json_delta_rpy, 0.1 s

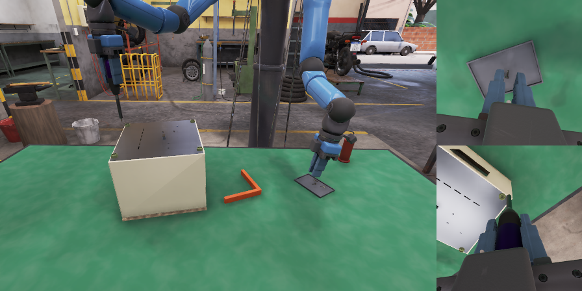R 712 -249 353, 0 0 -100, -5 -100 0, 31. L 453 364 60, 8 -13 -99, -87 -49 -1, 16. Base. Camera 1181 369 492, -78 -42 -46, -47 88 1

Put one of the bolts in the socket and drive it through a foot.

{"right": {"position": {"x": -0.4, "y": 1.8, "z": -0.5}, "grip": 0.23}}
